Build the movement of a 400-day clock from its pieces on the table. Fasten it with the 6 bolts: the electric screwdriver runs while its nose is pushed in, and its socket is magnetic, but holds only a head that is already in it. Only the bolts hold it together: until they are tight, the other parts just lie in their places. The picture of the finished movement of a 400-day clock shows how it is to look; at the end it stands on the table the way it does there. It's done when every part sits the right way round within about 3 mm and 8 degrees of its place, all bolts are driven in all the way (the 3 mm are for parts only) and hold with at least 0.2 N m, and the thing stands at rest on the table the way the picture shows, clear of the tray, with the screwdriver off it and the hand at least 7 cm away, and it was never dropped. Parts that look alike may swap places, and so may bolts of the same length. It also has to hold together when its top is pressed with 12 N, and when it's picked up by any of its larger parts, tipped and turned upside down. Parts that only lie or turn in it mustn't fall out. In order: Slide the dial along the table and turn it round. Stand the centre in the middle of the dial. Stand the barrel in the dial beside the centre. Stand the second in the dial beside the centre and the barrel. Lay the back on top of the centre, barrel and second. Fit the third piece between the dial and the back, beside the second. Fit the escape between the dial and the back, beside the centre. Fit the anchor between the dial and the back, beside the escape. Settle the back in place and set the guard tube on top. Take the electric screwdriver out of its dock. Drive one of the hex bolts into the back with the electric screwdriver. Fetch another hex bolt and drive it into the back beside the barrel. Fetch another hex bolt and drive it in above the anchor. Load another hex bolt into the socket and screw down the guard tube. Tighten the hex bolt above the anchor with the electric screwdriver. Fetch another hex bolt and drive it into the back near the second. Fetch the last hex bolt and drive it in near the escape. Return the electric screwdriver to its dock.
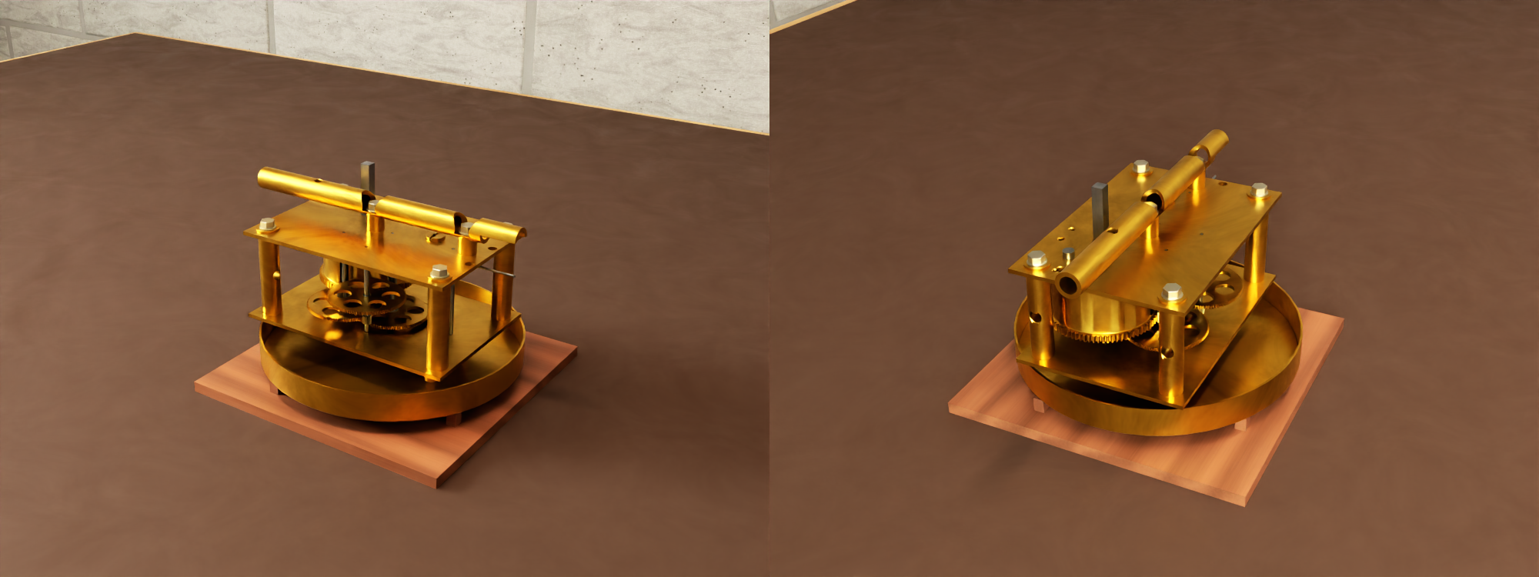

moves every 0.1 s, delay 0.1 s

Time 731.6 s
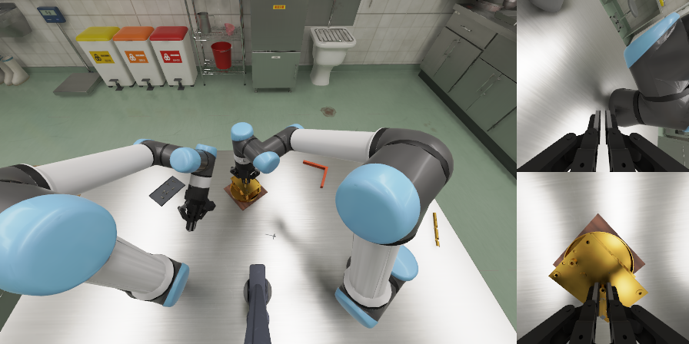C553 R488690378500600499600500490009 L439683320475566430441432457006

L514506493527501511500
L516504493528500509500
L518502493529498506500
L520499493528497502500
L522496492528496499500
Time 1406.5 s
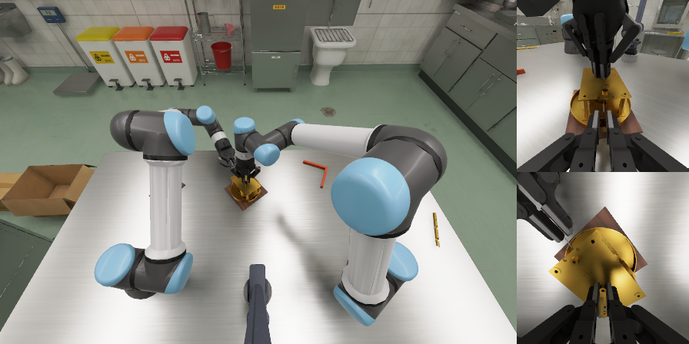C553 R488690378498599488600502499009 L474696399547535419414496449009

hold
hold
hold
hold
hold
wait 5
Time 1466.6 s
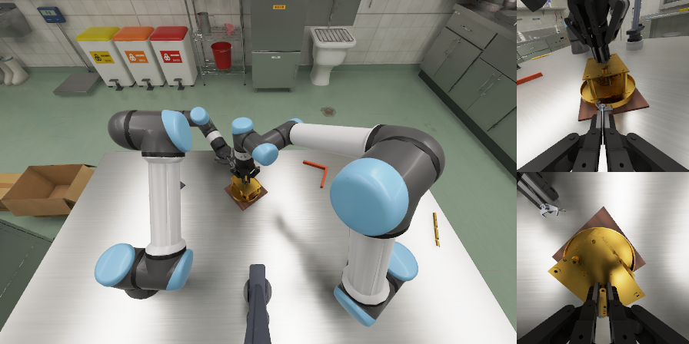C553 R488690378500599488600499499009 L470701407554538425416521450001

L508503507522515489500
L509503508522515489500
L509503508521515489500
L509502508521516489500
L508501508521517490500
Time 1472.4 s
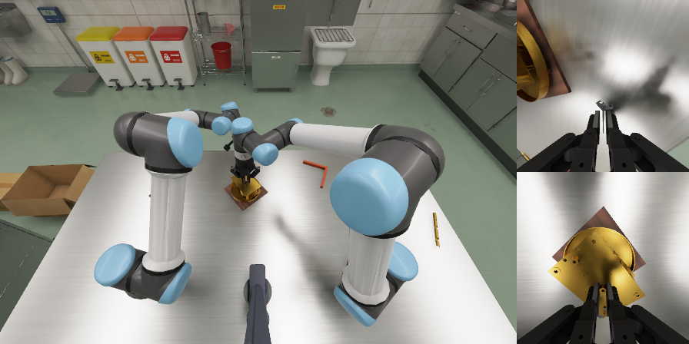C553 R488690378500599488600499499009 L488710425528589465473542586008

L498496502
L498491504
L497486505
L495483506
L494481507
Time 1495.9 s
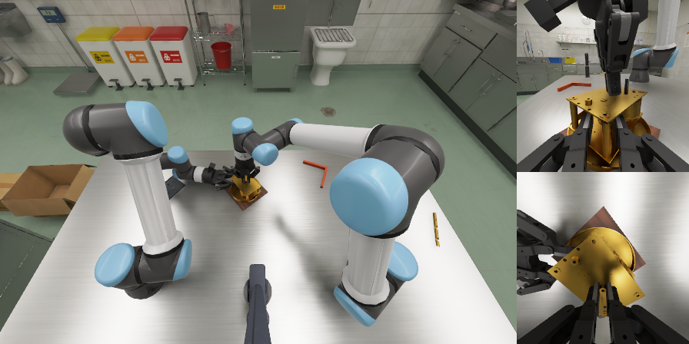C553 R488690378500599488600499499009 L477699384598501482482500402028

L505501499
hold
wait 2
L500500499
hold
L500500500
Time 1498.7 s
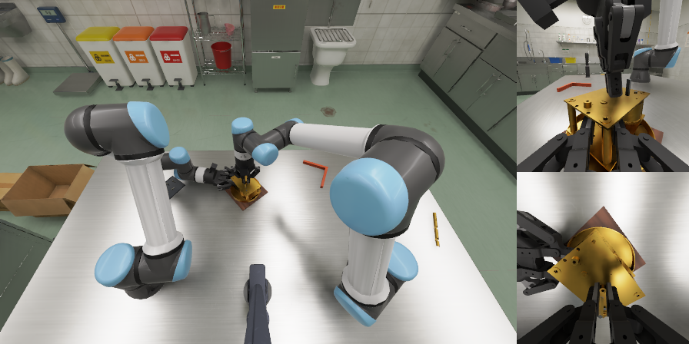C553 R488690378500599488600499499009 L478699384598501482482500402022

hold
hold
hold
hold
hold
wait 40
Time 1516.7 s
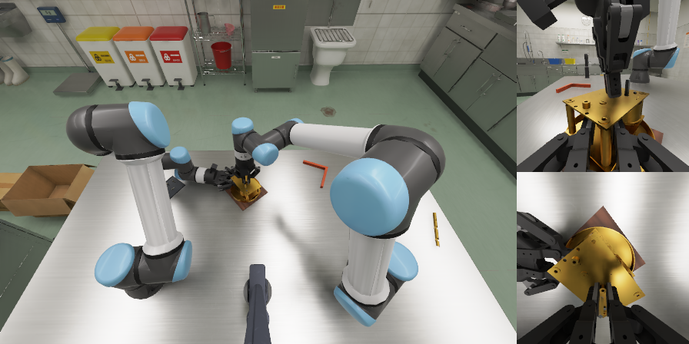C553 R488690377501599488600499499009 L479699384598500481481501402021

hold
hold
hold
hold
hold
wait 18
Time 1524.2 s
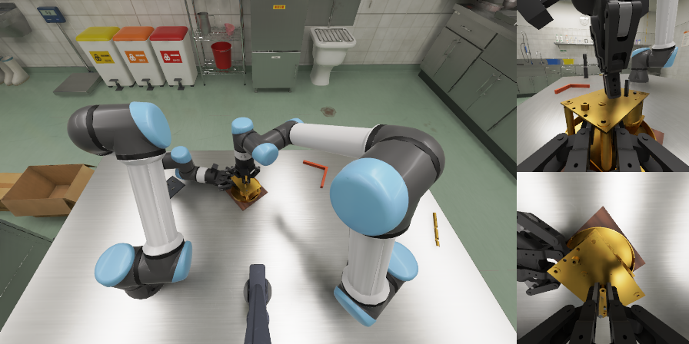C553 R488690378501599488600499499009 L480699383598500480480502402021

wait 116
L499500500
hold
R500501500
hold
hold
hold
hold
hold
hold
hold
hold
hold
hold
hold
hold
hold
hold
hold
hold
hold
hold
hold
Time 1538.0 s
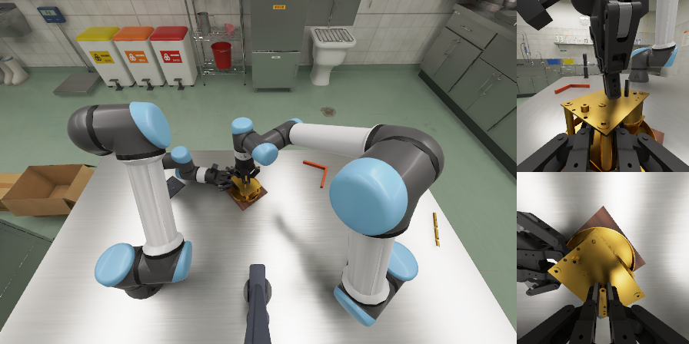C553 R488690378501599488600499499009 L480699383598500480480502402021

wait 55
L499500500500500500506
hold
hold
hold
hold
hold
hold
hold
hold
hold
hold
hold
hold
L497500501
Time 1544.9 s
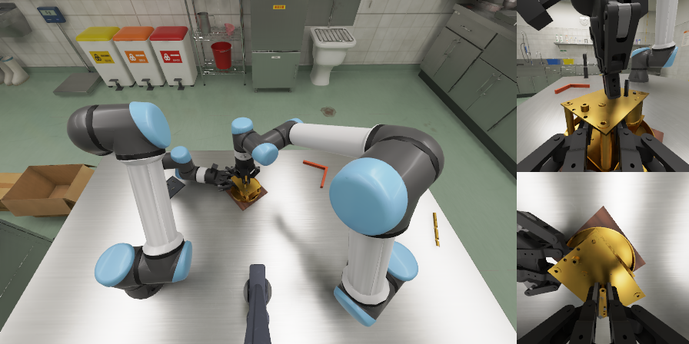C553 R488690378501599488600499499009 L479699383598500480480502402028

L492501502
R500500500500499500500 L488501503
R500500500500497499500 L487500503
R500500500500496499500 L486500503
R499500501500497499500 L487500503
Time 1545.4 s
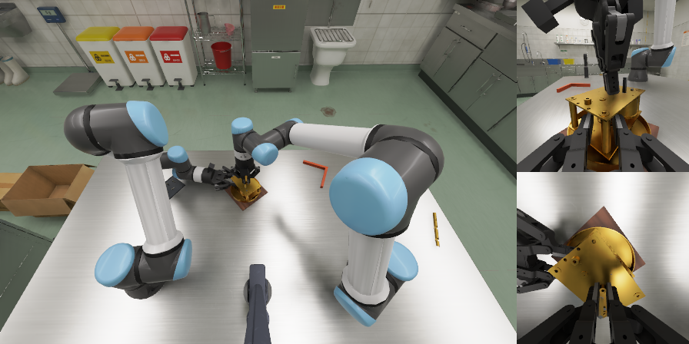C553 R488690378501599488600499501009 L475699384598500480480502402028

R499500501500498500500 L487500503
L487500503
R500500500 L487500502
L487500503
L491500502
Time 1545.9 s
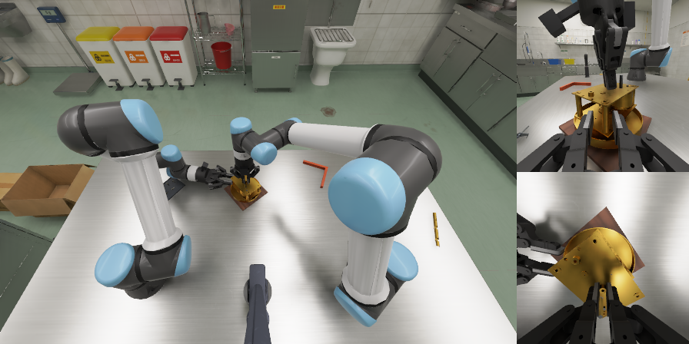C553 R488690378502599488600498504009 L468699386598500480480502402028

hold
hold
hold
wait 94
R500500500500499500500
R500500500500498500500
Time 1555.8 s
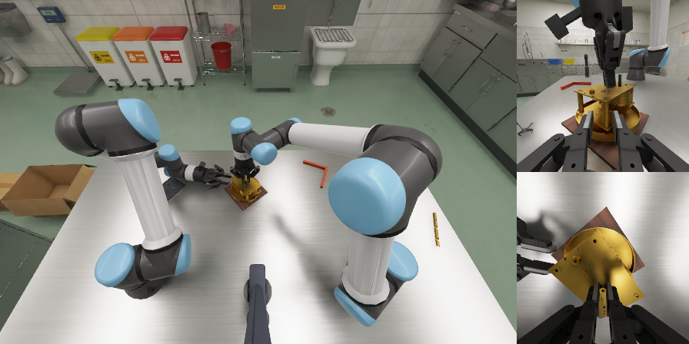C553 R488690378502599488600499504009 L465699387598500480480502402028

hold
hold
hold
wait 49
R500500499
R500500499501499500500
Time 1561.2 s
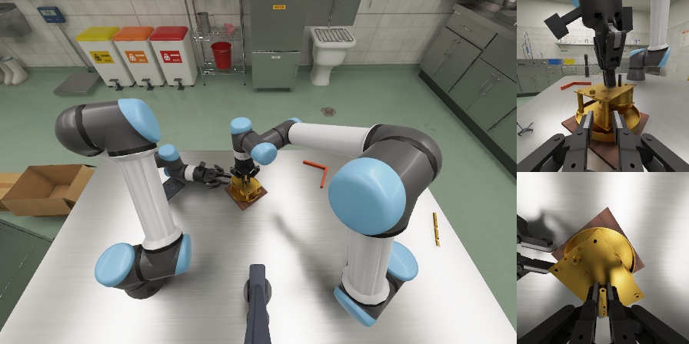C553 R488690378502599488600499505009 L465699387598500480480502402028

hold
hold
hold
hold
hold
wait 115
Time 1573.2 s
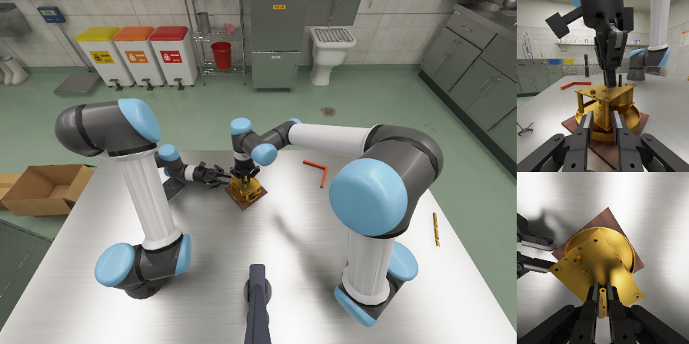C553 R488690378502599489600499506009 L465699387598500480480502402028

R500500500500500500514
R500500500500500500509
hold
hold
hold
hold
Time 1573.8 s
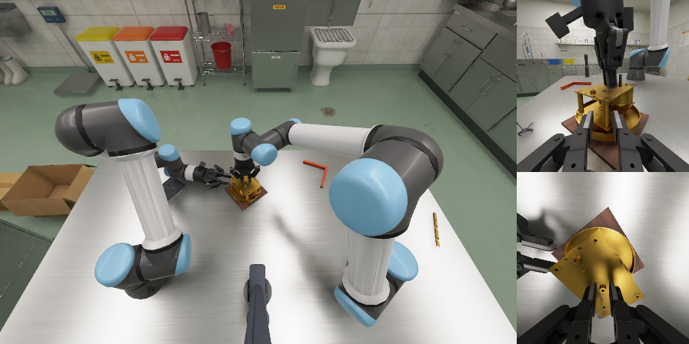C553 R488690378502599489600499506018 L465699387598500480480502402028

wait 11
R500497500 L497499500
R499488500 L489496502502501500500
R499477500501502500500 L486494504507504500481
R499467499505506500500 L493497505515509500500
R499468499508510500505 L501501505522513500500
R500485499508510500500 L505503505525515500500
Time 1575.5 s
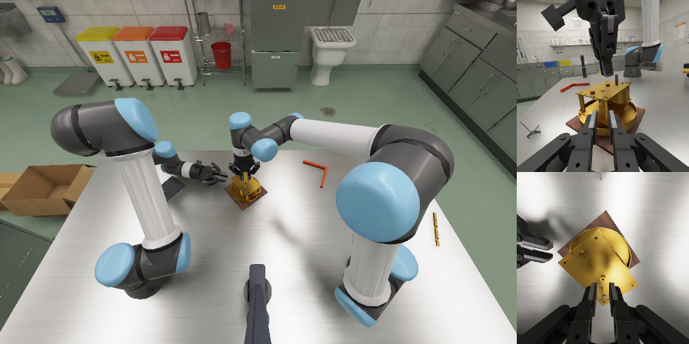C553 R487681377502600492600499502018 L461698388597503474474513404005

R501505499506508500496 L505503506525515501500
R501513499 L505503507525515500500
R500513500501502500500 L505503508525516500500
R500507500 L505504510525516500500
L504503512525516499500
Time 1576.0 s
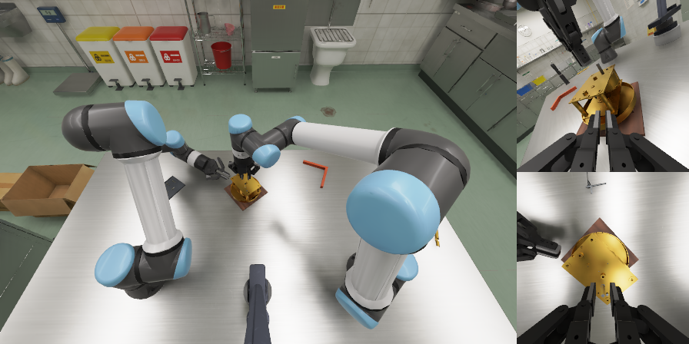C553 R487681377501600501600499490020 L464700391586520453450553431007

L504502513524516499500
L505501515524517500500
L505500517524517500500
L506500518523518499500
L507499519523518499500
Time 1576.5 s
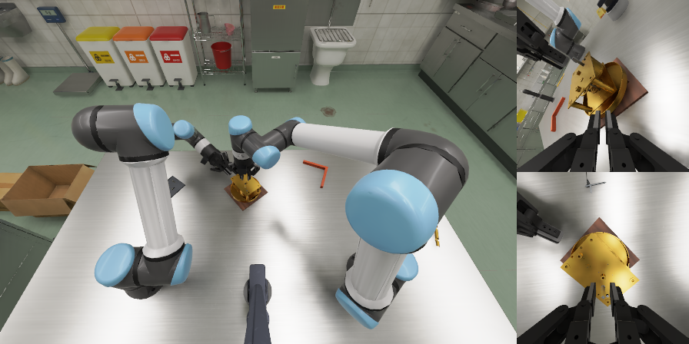C553 R487682377501600501599499490020 L466700399570543443437575480007

L508499521523518499500
L510496523523518499500
L511494525522519500500
L511492527522519500500
L511492527522519500500
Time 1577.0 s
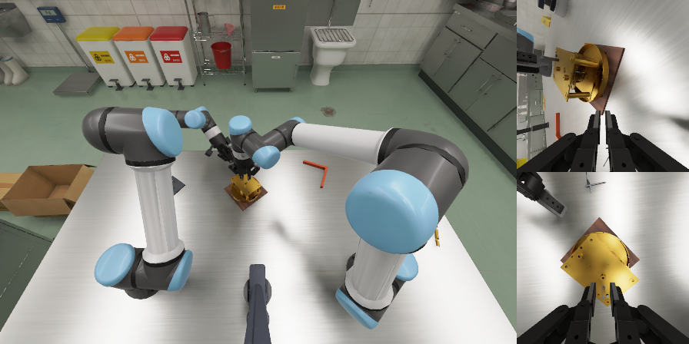C553 R487682377501600501599499490020 L471699411551566445442573535007

L512489528522519500500
L514486528522519501500
L515484528522519501500
L515486524520518501500
L514498514514512501500
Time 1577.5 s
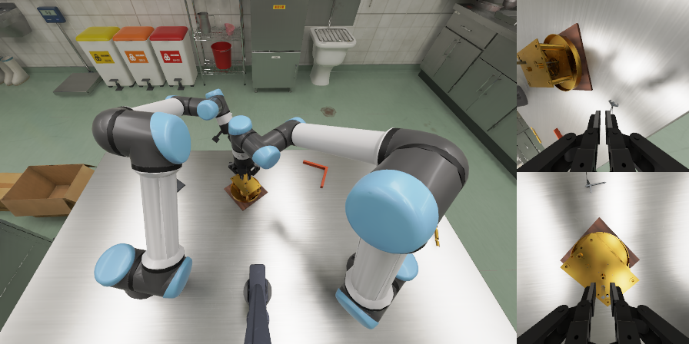C553 R487682377501600501599499490020 L478692427533586461463550579007

L513510504508507501500
L509516499504503500500
L505513497
hold
hold
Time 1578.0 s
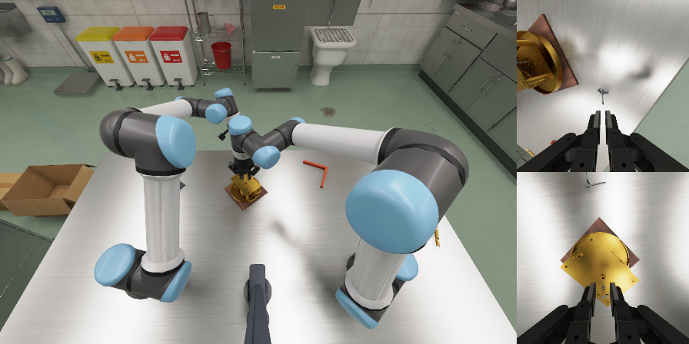C553 R487682377501600501599499490020 L484696430528591470474537589007

L500500500
hold
hold
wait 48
L502505499
L504513496
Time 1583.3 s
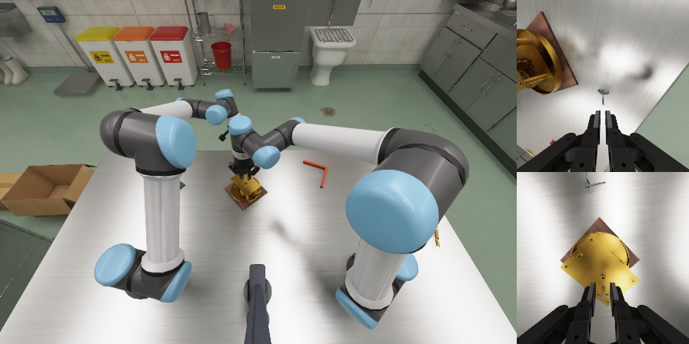C553 R487682377501600501599499490020 L484696430528591470474537589007

L506519494
L507520493499499499500
L507519493
L506517494
L505513495
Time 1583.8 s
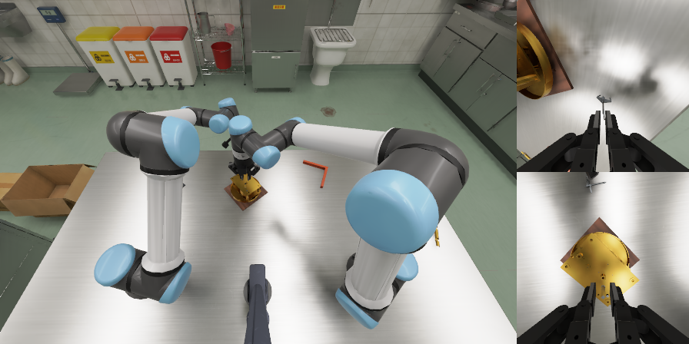C553 R487682377501600501599499490020 L487706426529591470474538589007

L503510497
L502507498
L501506498
L501504499
hold
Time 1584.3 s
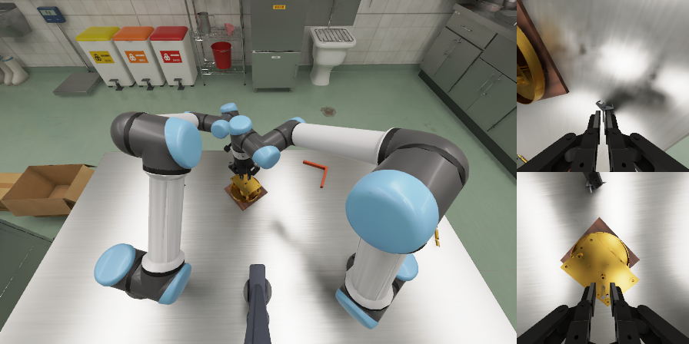C553 R487682377501600501599499490020 L489711425529591470473538589007

hold
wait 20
L500500500501500500500
L499499500
hold
hold
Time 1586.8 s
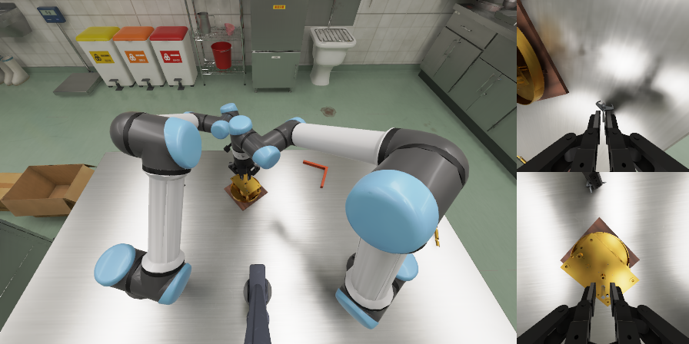C553 R487682377501600501599499490020 L489710425529591471473537589007

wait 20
L500500500500500501493
hold
L500500500500500500500
hold
hold
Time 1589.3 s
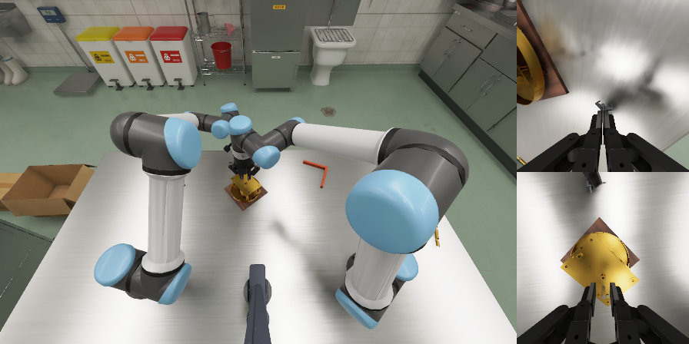C553 R487682377501600501599499490020 L488710425528591471473537589001

hold
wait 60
L500494500
L500484500
L498474498497497501500
L495468494492492502500
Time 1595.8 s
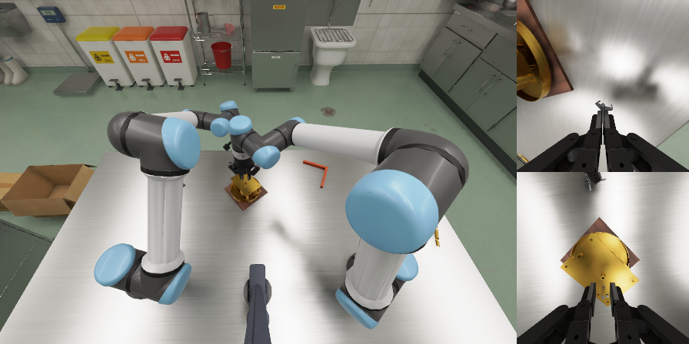C553 R487682377501600501599499490020 L488706425528591470473537589001

L493471490487486503500
L491481486483482505500
L490492484480481506500
L491497485480481506500
L491501486480480507500
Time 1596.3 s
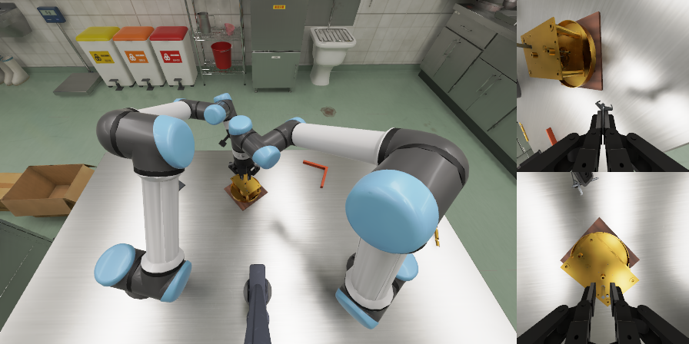C553 R487682377501600501599499490020 L484695418532584456446555564001

L492502486480481507500
L492503486479481508500
L493502487479482508500
L493502487480482509500
L493501488480483509500
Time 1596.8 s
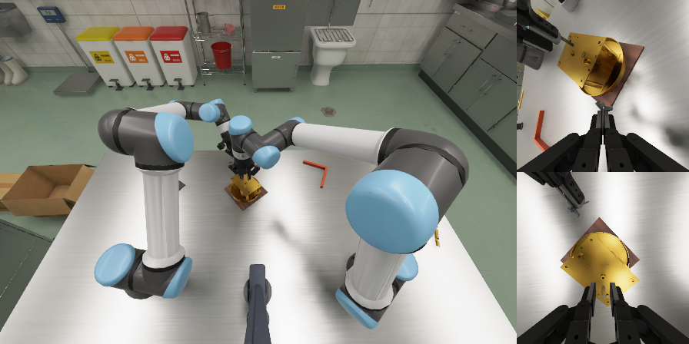C553 R487682377501600501599499490020 L480696411539569440422560518001

L493500489479483510500
L494499490479484510500
L494499490479484510500
L494498491479485510500
L495497492479486510500
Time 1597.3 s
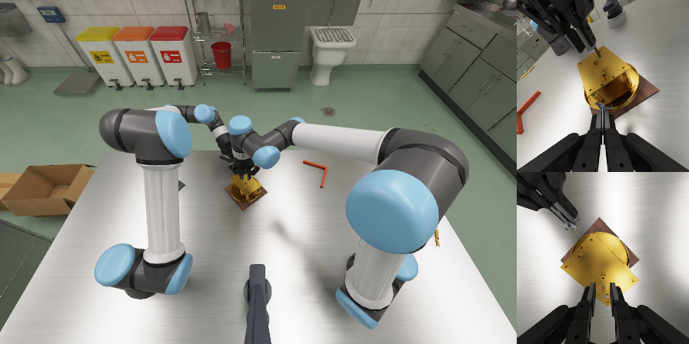C553 R487682377501600501599499490020 L476696405549552430414541471001

L495496493479486511500
L495496494478486511500
L496495494478487511500
L496497495477488511500
L496499497477488511500
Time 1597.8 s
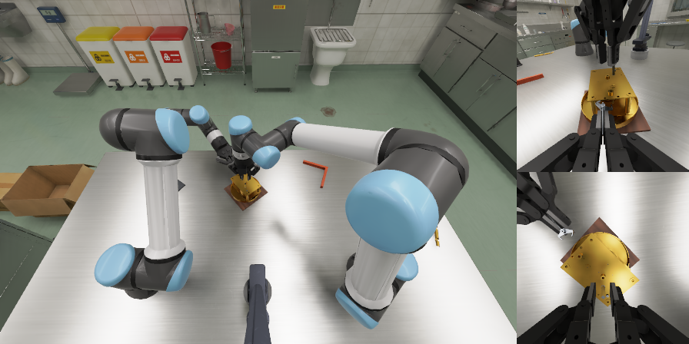C553 R487682377501600501599499490020 L474694401558534426421504439001

L496505498477488511500
L496511499477489511500
L496515500478491510500
L497514500480492509500
L498509500487495506500
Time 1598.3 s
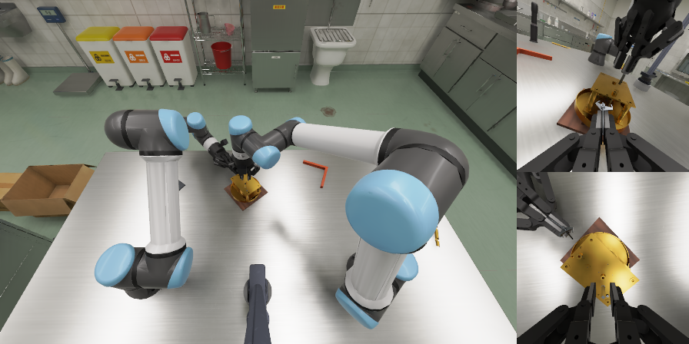C553 R487682377501600501599499490020 L471698400568516428437461432001

hold
hold
hold
L500500500500500500500
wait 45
R500501500
R500507501500499500500
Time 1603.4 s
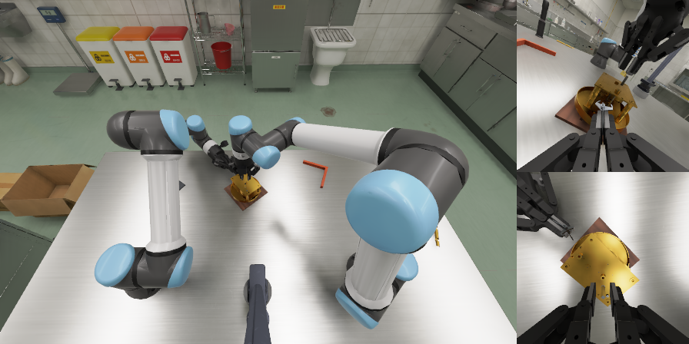C553 R487682377501600501599499490020 L471700400569513429441454434001

R501514501
R501515500
R500512500
R500510499
R501508500
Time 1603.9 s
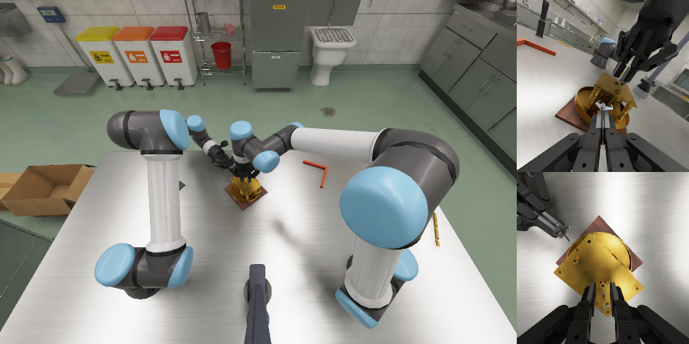C553 R488688377501600501600499491020 L471700400569513429441454434001

R500505500
R500504500
hold
hold
hold
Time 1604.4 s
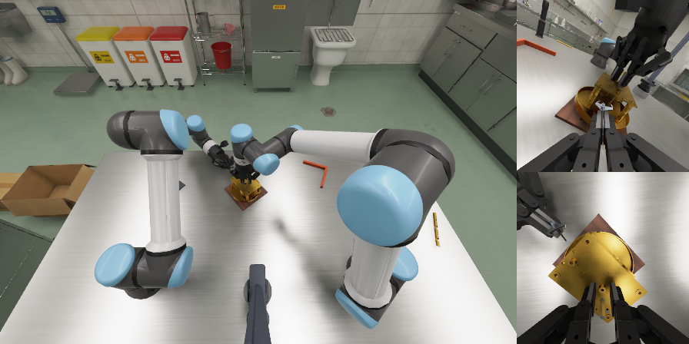C553 R488690377501600501600499491020 L471700400569513429441454434001

hold
hold
hold
hold
R500500500500500500480
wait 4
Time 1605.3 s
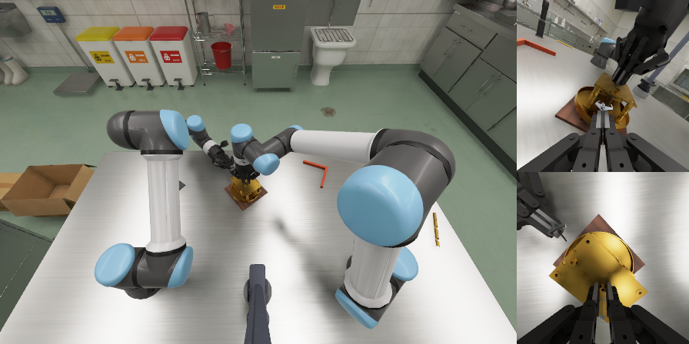C553 R488690377501600501600499491008 L471700400569513429441454434001

hold
hold
hold
hold
hold
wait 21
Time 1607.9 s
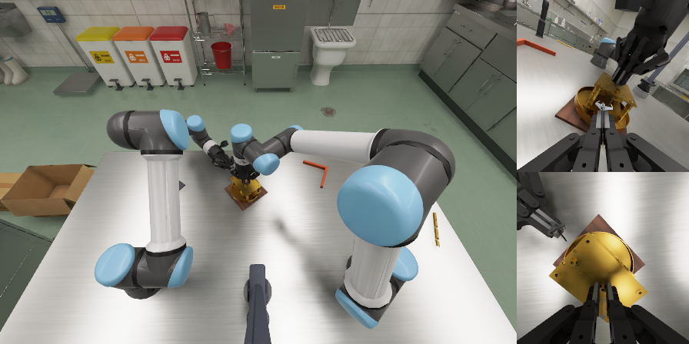C553 R488690377501600501600499491008 L471700400569513429441454434001

hold
hold
hold
hold
hold
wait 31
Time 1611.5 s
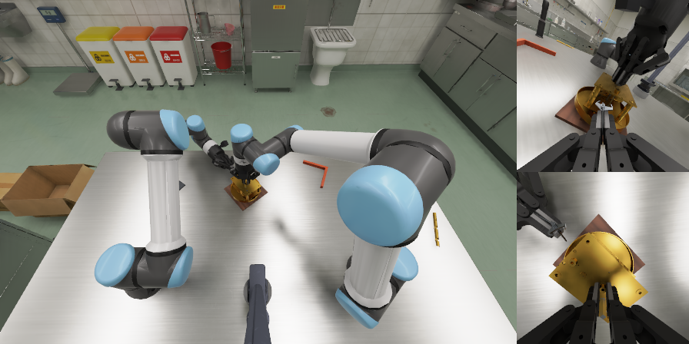C553 R488690377501600501600499491008 L471700400569513429441454434001

hold
hold
hold
hold
hold
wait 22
